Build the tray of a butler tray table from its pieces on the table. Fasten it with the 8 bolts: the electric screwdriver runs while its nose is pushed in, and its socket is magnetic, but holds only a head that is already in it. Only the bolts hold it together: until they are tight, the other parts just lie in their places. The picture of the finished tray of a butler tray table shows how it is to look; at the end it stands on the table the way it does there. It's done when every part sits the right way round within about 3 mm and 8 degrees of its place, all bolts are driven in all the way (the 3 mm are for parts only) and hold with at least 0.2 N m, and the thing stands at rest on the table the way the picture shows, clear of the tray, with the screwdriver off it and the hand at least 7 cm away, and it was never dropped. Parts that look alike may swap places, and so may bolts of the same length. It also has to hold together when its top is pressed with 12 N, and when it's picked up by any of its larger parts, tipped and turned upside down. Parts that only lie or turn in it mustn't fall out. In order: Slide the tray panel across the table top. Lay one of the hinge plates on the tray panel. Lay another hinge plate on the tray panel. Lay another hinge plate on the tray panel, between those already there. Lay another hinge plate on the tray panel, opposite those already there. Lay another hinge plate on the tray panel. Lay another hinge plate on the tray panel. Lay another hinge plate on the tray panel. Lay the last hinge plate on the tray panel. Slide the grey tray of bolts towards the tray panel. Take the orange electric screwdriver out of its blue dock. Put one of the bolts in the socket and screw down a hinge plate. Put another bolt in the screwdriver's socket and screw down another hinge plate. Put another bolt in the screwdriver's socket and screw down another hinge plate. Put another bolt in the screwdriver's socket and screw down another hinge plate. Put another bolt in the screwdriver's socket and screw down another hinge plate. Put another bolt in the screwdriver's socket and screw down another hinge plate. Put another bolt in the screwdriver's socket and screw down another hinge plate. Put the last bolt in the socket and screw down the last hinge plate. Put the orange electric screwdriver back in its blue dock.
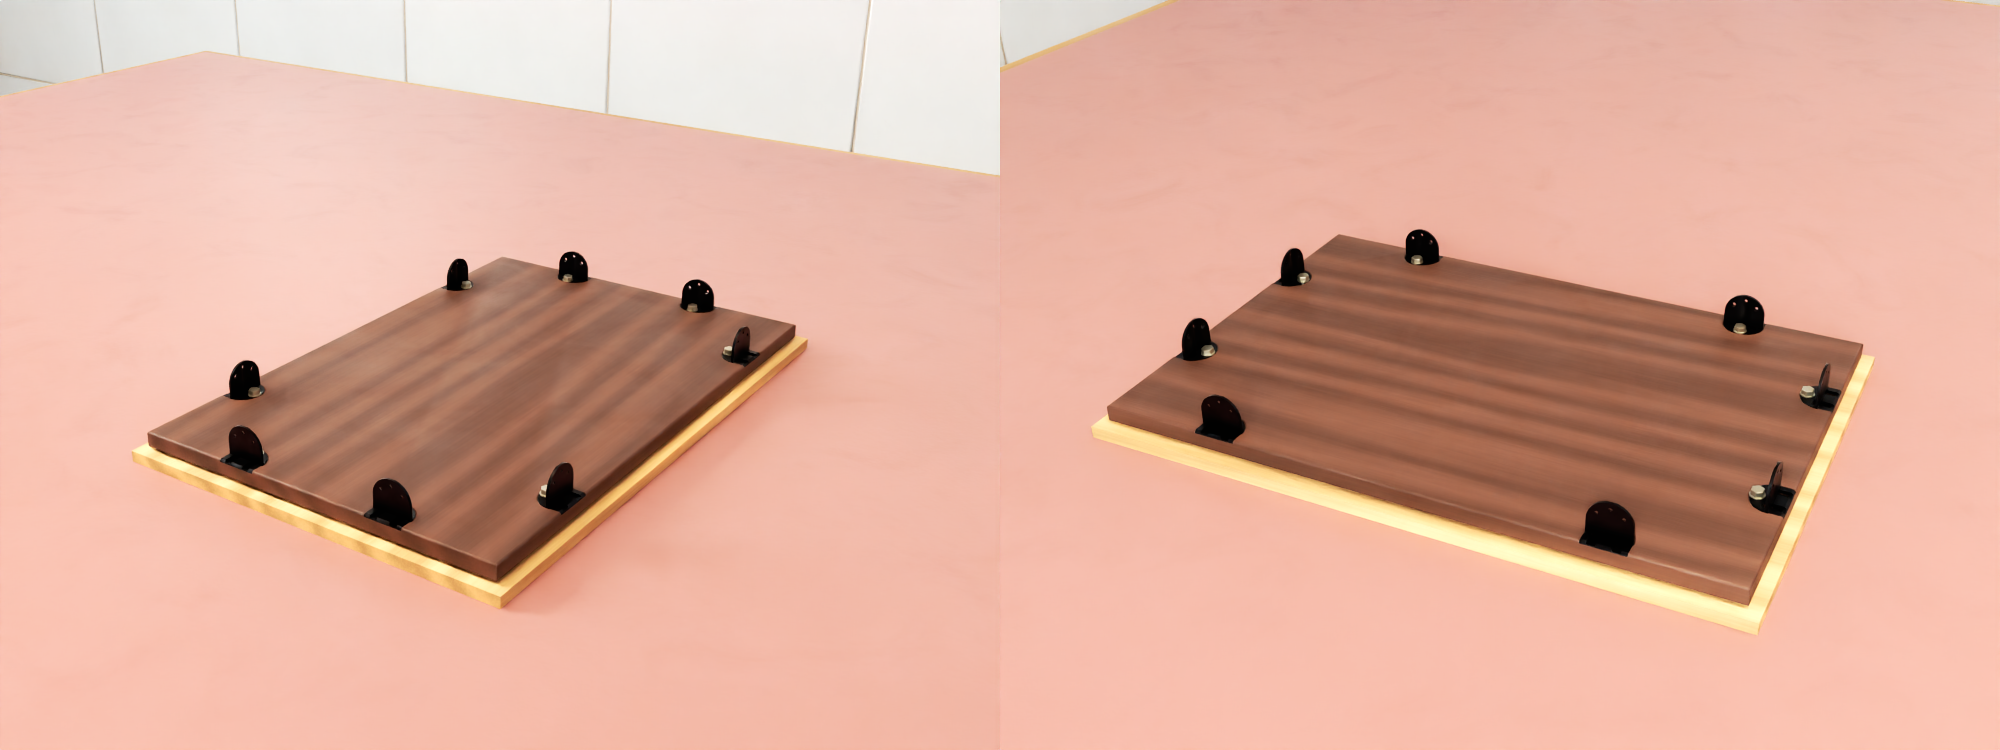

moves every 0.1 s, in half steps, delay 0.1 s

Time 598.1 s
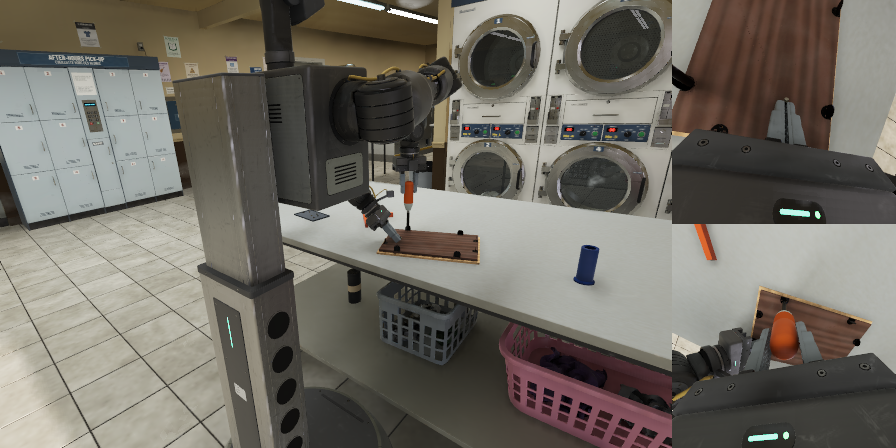C519 R562581567499600501599500515034e569491508 L549617540562575476464500407002e463536593

hold
hold
hold
hold
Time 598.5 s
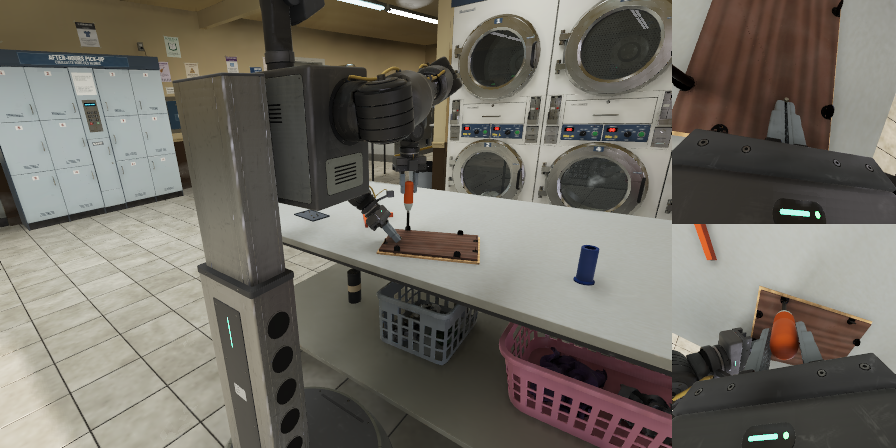C519 R562581567500600501599500515034e569491508 L549617540562575476464500407002e463536593

hold
hold
hold
hold
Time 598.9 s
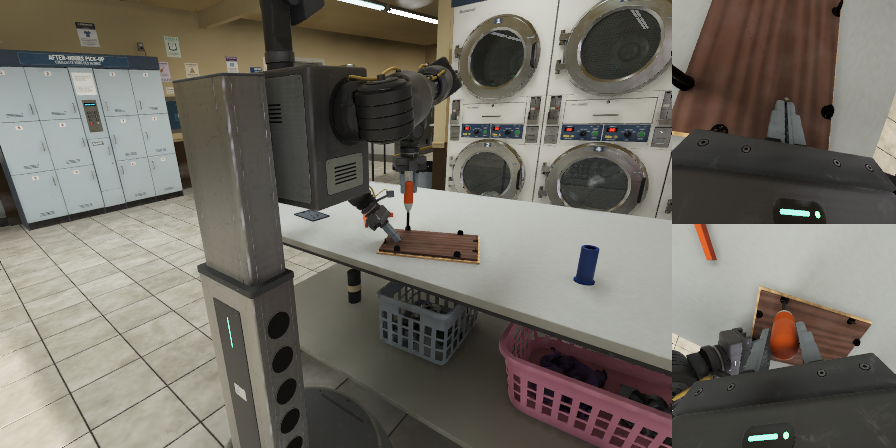C519 R562581567500600501599500515034e569491508 L549617540562575476464500407002e463536593

hold
hold
hold
hold
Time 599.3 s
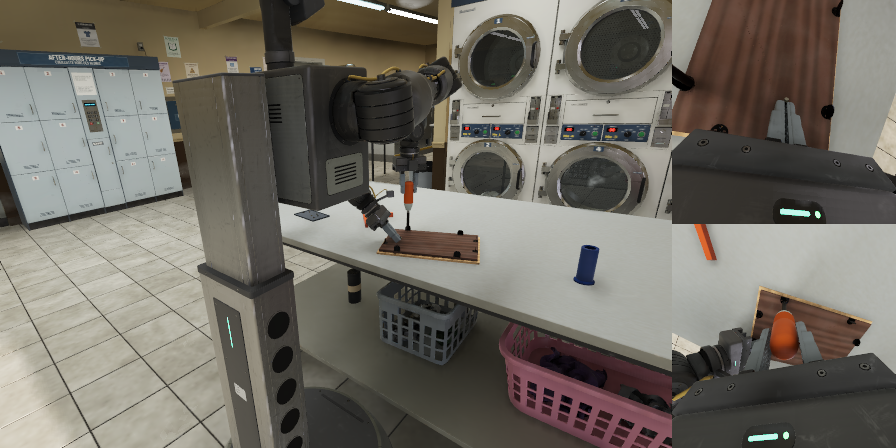C519 R562581567500600501599500515034e569491508 L549617540562575476464500407002e463536593

hold
hold
hold
hold
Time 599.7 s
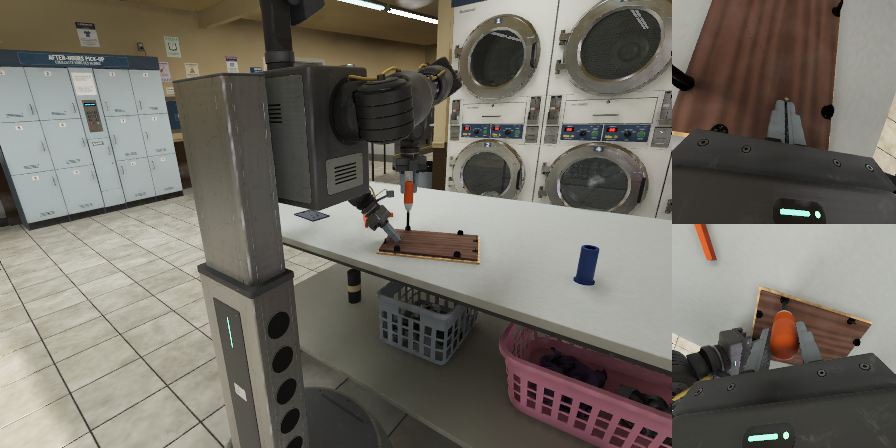C519 R562581567499600501599500515034e569491508 L549617540562575476464500407002e463536593

hold
hold
hold
hold
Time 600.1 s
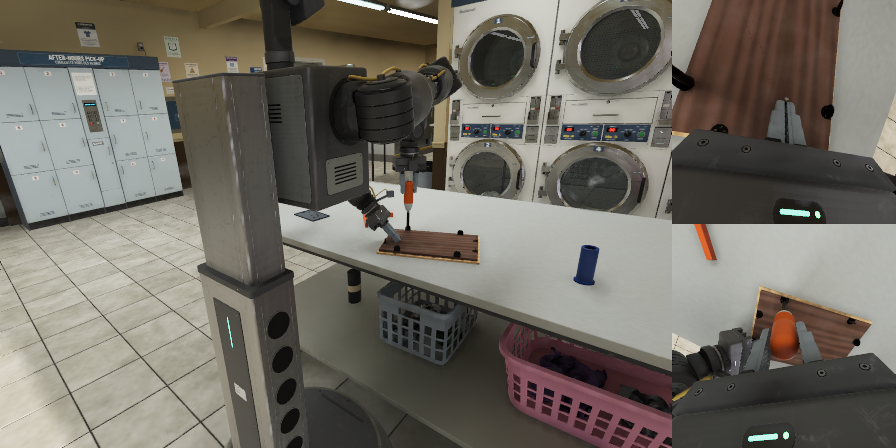C519 R562581567500600501599500515034e569491508 L549617540562575476464500407002e463536593

hold
hold
hold
hold
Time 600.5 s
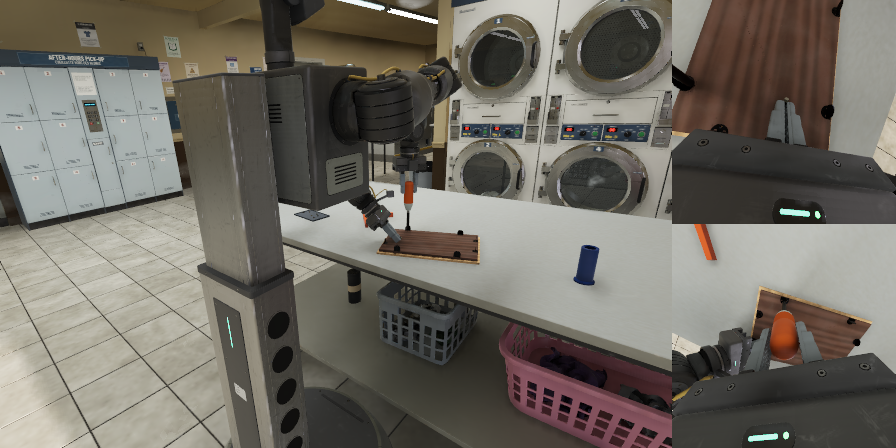C519 R562581567500600501599500515034e569491508 L549617540562575476464500407002e463536593

hold
hold
hold
hold
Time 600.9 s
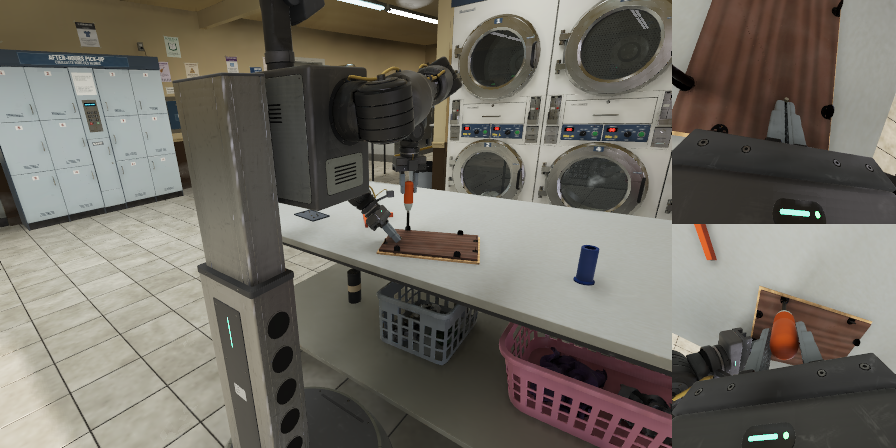C519 R562581567500600501599500515034e569491508 L549617540562575476464500407002e463536593

hold
hold
hold
hold
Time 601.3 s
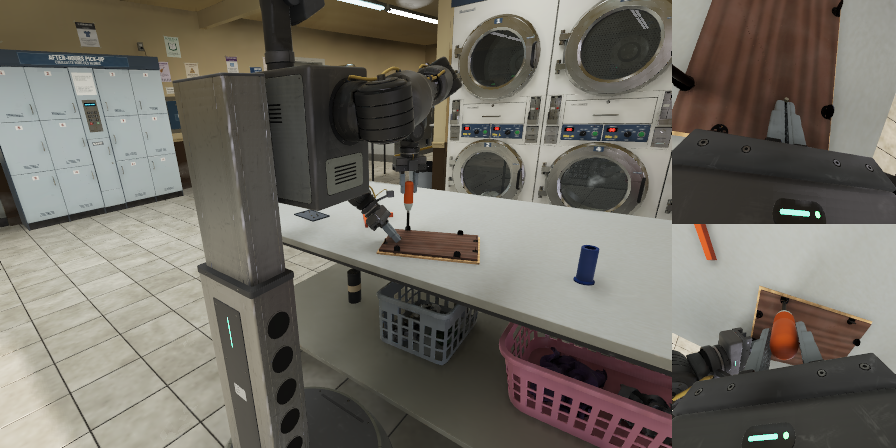C519 R562581567500600501599500515034e569491508 L549617540562575476464500407002e463536593

L500506502
hold
hold
hold
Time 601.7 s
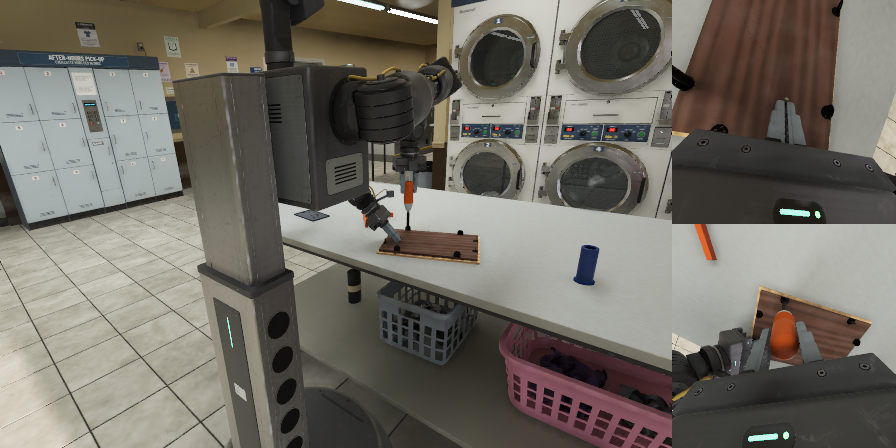C519 R562581567500600501599500515034e569491508 L549617540562575476464500407002e463536593

hold
hold
hold
hold
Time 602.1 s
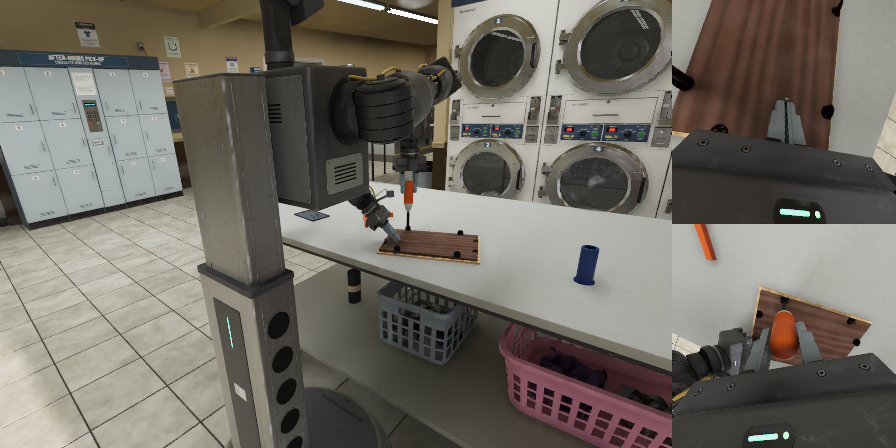C519 R562581567500600501599500515034e569491508 L549617540562575476464500407002e463536593

hold
hold
hold
hold
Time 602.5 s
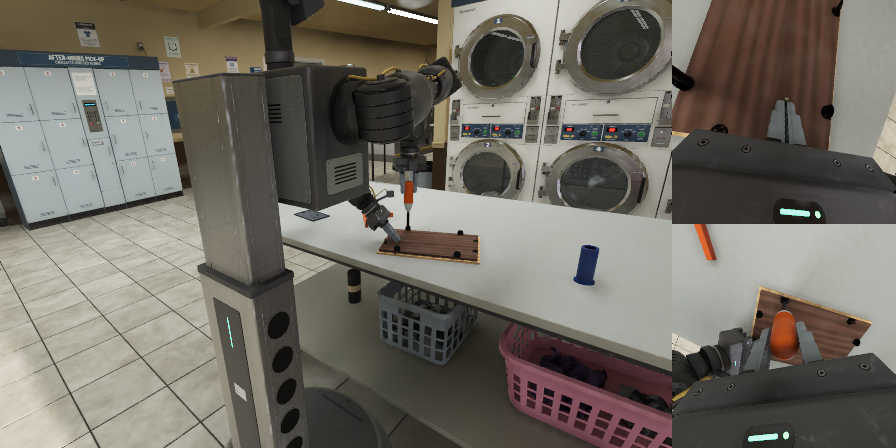C519 R562581567500600501599500515034e569491508 L549617540562575476464500407002e463536593

hold
hold
hold
hold
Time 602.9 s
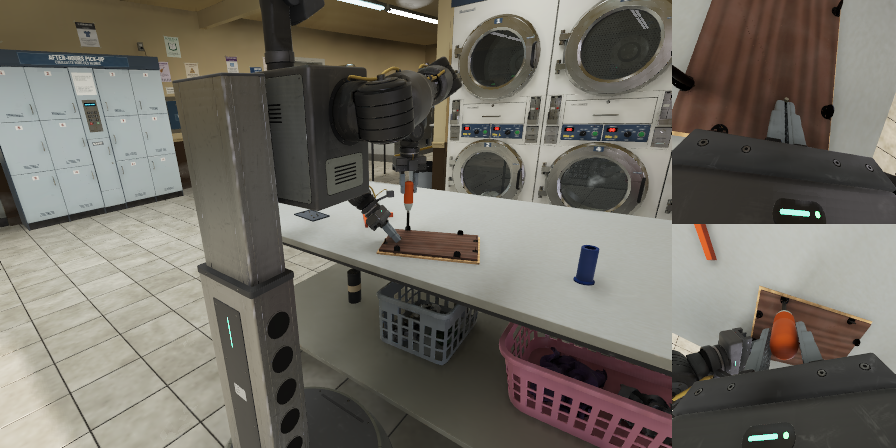C519 R562581567500600501599500515034e569491508 L549617540562575476464500407002e463536593

hold
hold
hold
hold
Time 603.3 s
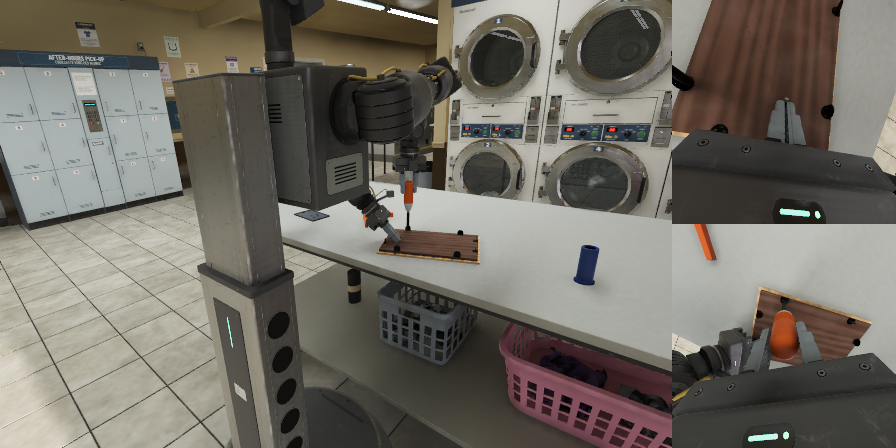C519 R562581567500600501599500515034e569491508 L549617540562575476464500407002e463536593

hold
hold
hold
hold
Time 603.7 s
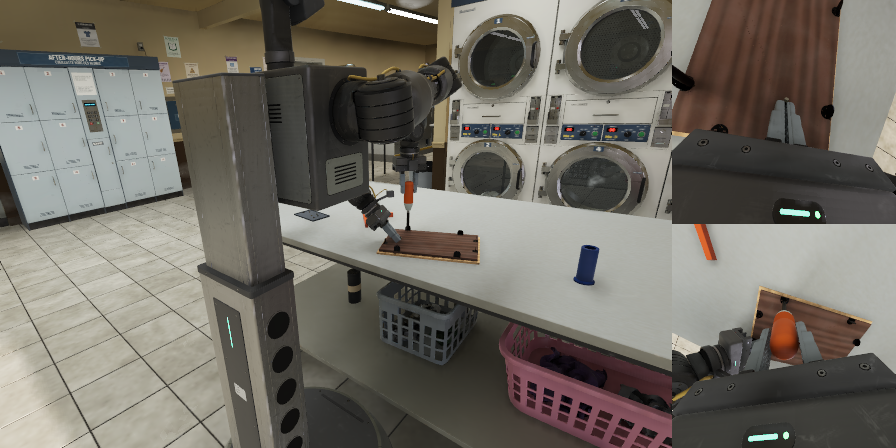C519 R562581567500600501599500515034e569491508 L549617540562575476464500407002e463536593

hold
hold
hold
hold
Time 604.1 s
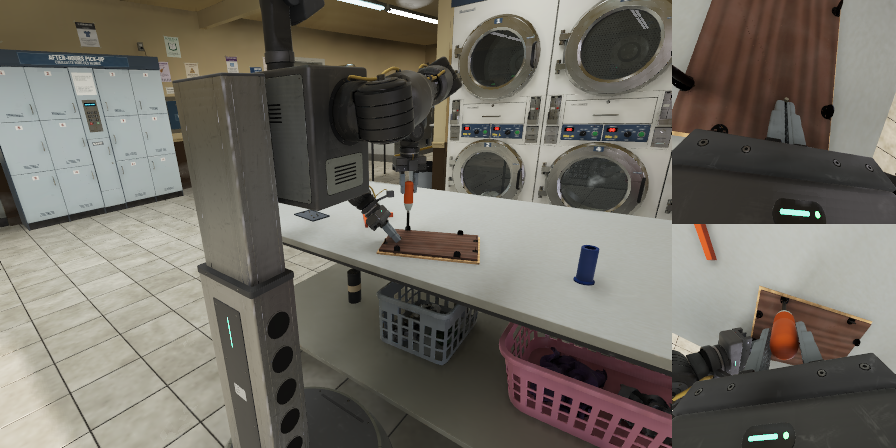C519 R562581567500600501599500515034e569491508 L549617540562575476464500407002e463536593

hold
hold
hold
hold
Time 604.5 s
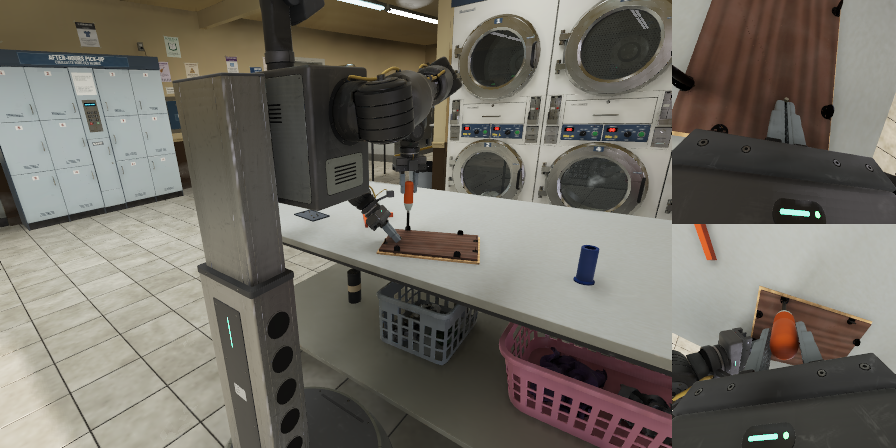C519 R562581567499600501599500515034e569491508 L549617540562575476464500407002e463536593

hold
hold
hold
hold
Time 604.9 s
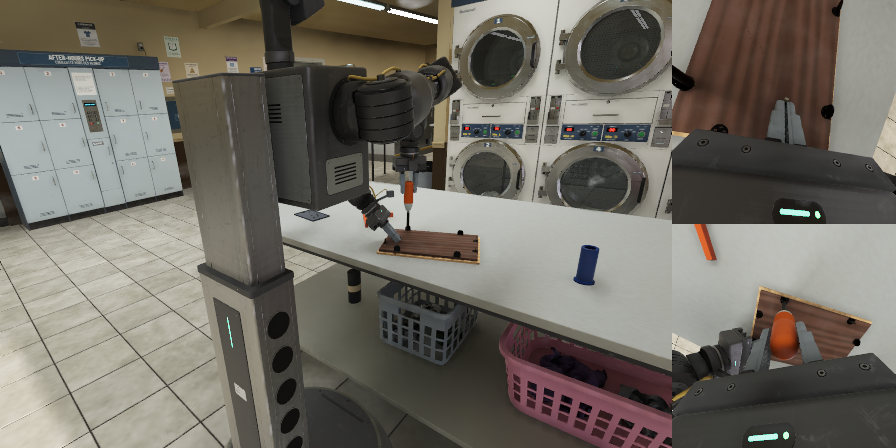C519 R562581567500600501599500515034e569491508 L549617540562575476464500407002e463536593

hold
hold
hold
hold
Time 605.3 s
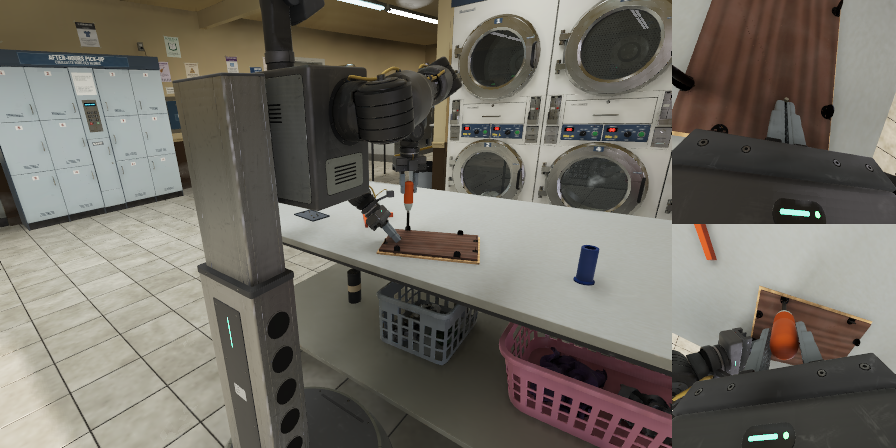C519 R562581567500600501599500515034e569491508 L549617540562575476464500407002e463536593

hold
hold
hold
hold
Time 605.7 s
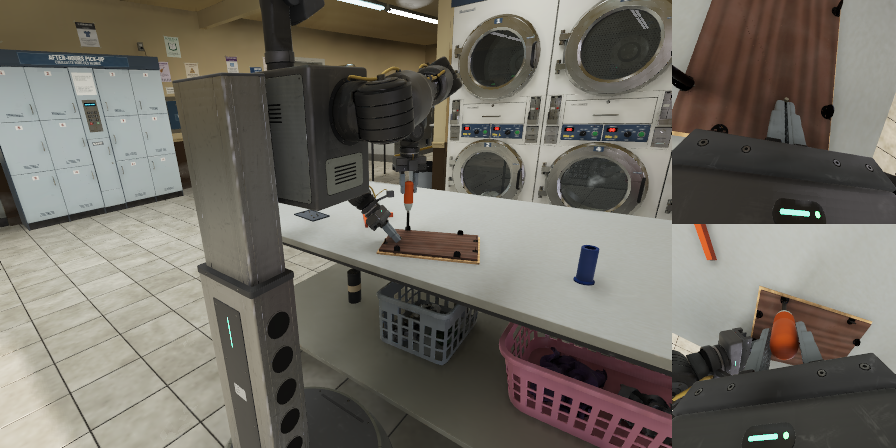C519 R562581567500600501599500515034e569491508 L549617540562575476464500407002e463536593

hold
hold
hold
hold
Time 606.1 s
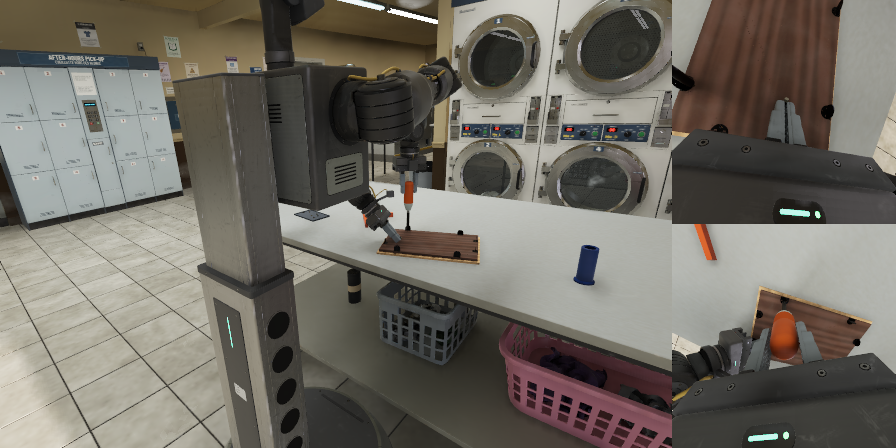C519 R562581567500600501599500515034e569491508 L549617540562575476464500407002e463536593

hold
hold
hold
hold
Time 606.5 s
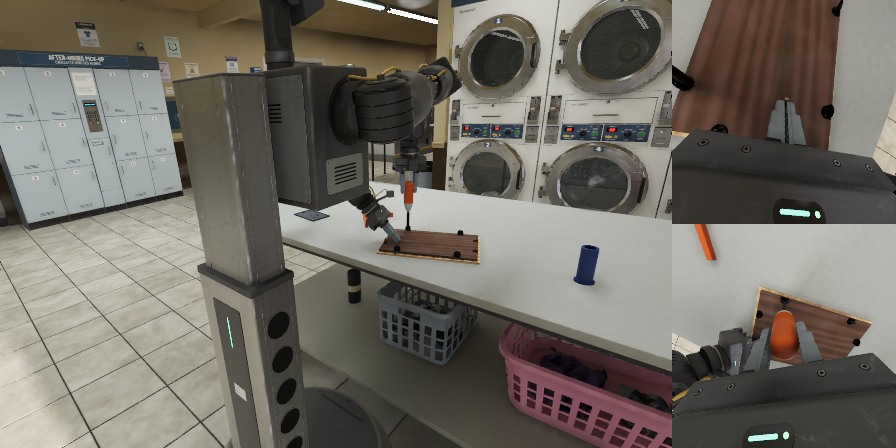C519 R562581567500600501599500515034e569491508 L549617540562575476464500407002e463536593

hold
hold
hold
hold
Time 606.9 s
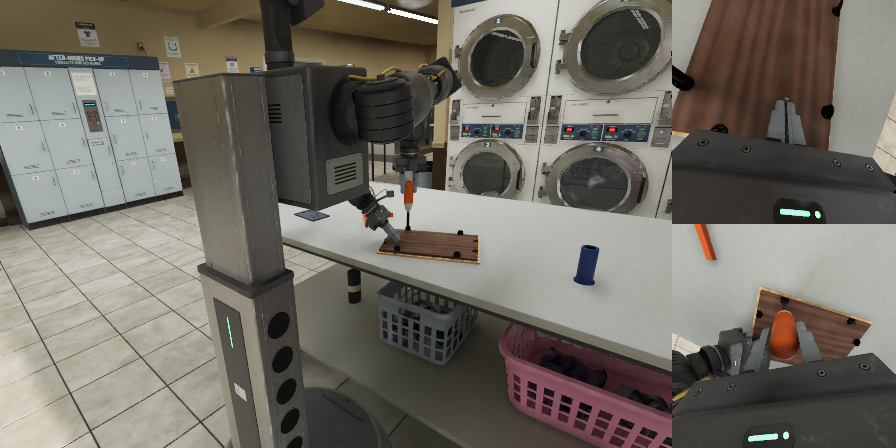C519 R562581567500600501599500515034e569491508 L549617540562575476464500407002e463536593

hold
hold
hold
hold
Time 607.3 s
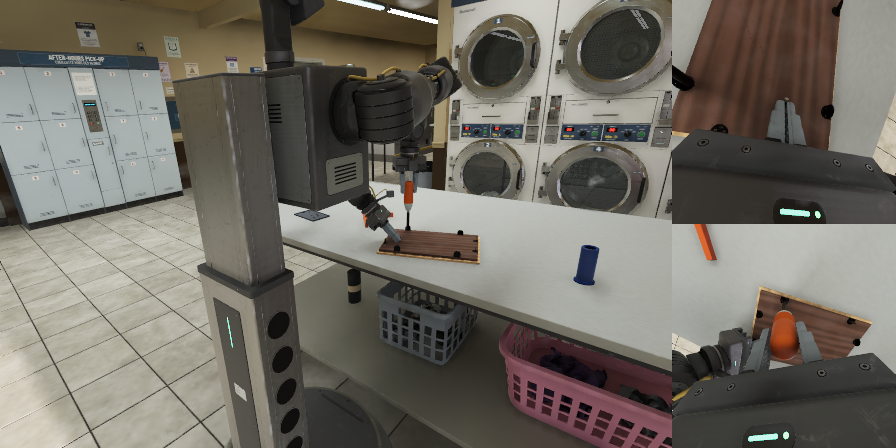C519 R562581567500600501599500515034e569491508 L549617540562575476464500407002e463536593

hold
hold
hold
hold
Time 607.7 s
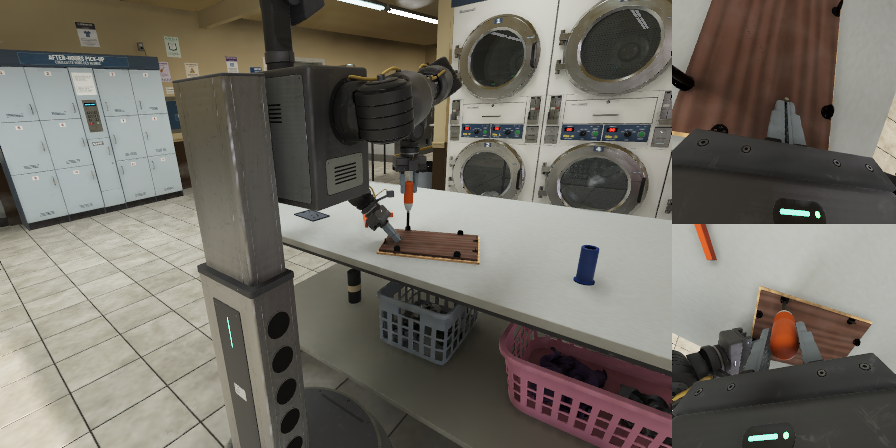C519 R562581567500600501599500515034e569491508 L549617540562575476464500407002e463536593

hold
hold
hold
hold
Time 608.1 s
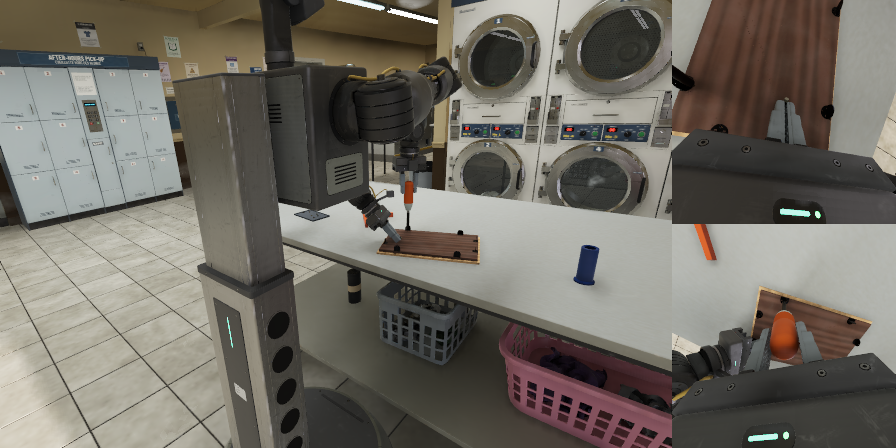C519 R562581567500600501599500515034e569491508 L549617540562575476464500407002e463536593

hold
hold
hold
hold
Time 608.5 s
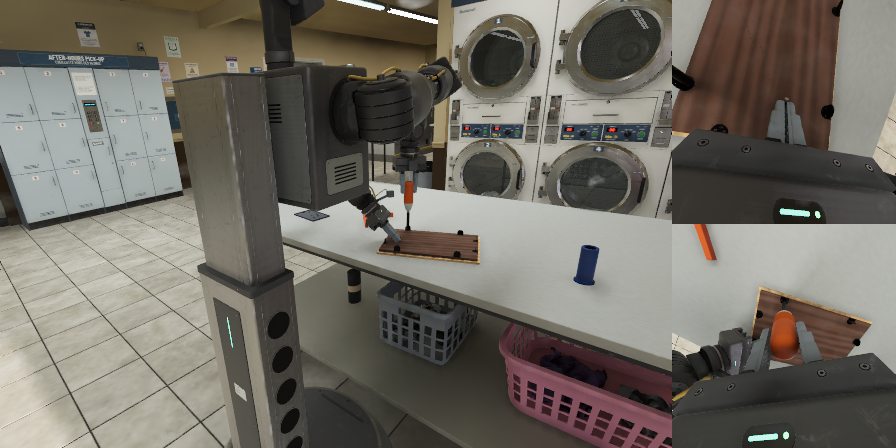C519 R562581567500600501599500515034e569491508 L549617540562575476464500407002e463536593

hold
hold
hold
R500514498
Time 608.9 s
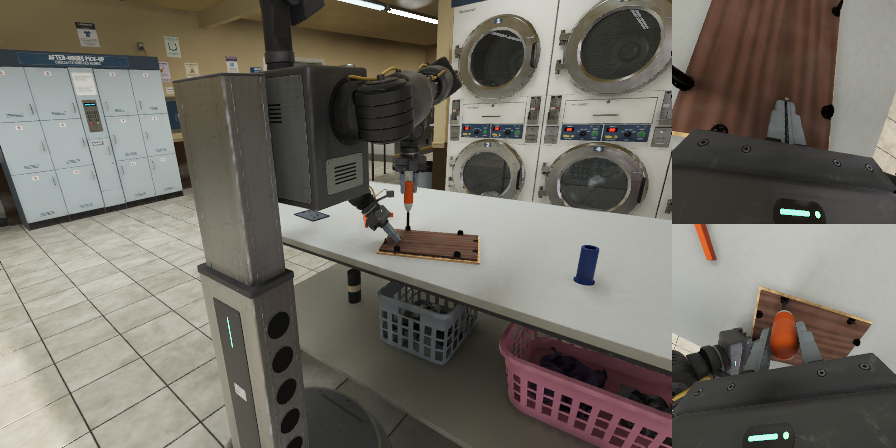C519 R562581567500600501599500515034e569491508 L549617540562575476464500407002e463536593

R498510498
R498508498
R500506500
R500504500
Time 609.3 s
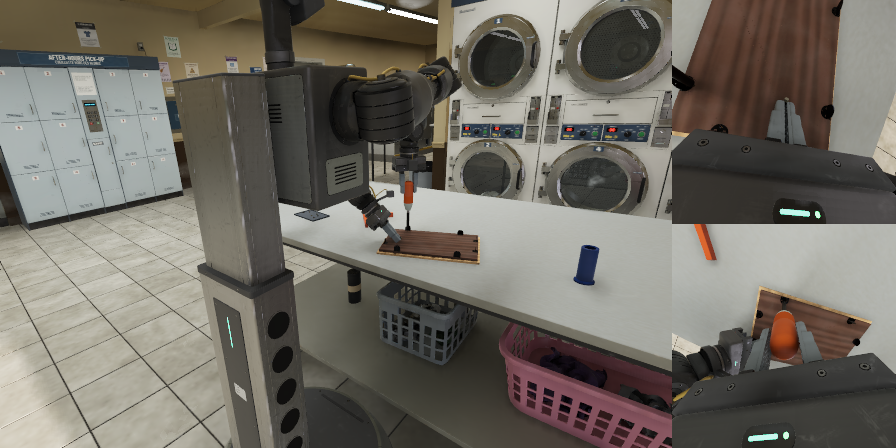C519 R562581567500600501599500515034e569491509 L549617540562575476464500407002e463536593

R502502500
R502500498
R502500498
R502500498
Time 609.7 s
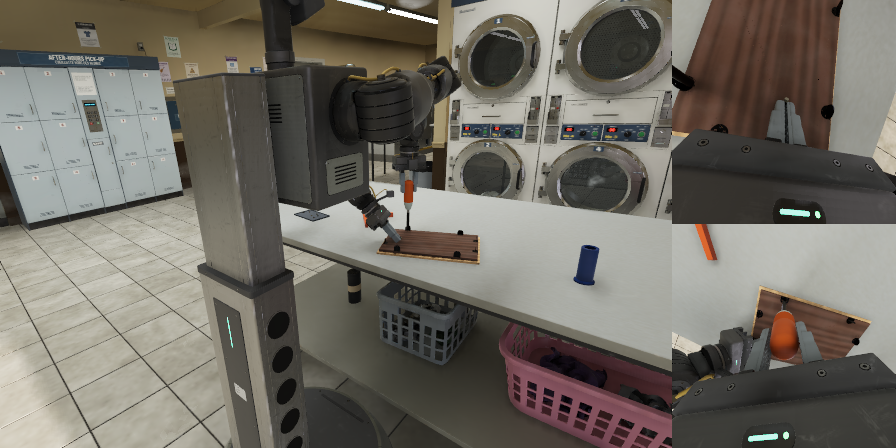C519 R562580567500600501599500515034e569491508 L549617540562575476464500407002e463536593

R502498500
hold
R500496500
R500496500
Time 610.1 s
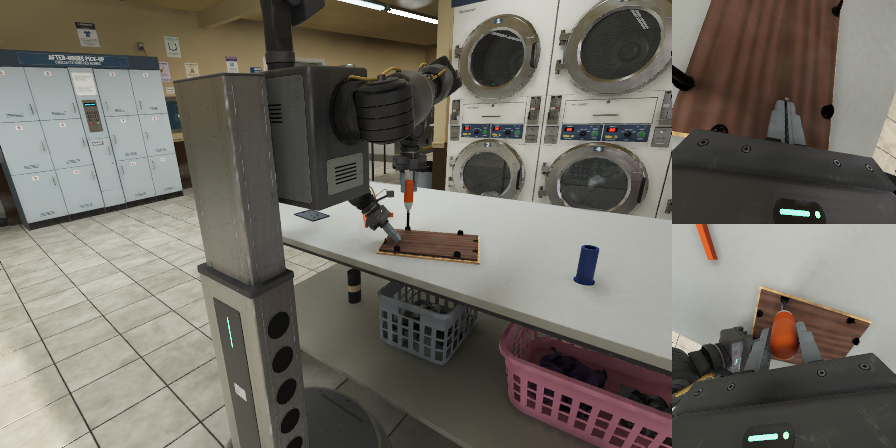C519 R562580567499600501599501516034e569490508 L549617540562575475464499407002e463536593

hold
hold
hold
hold
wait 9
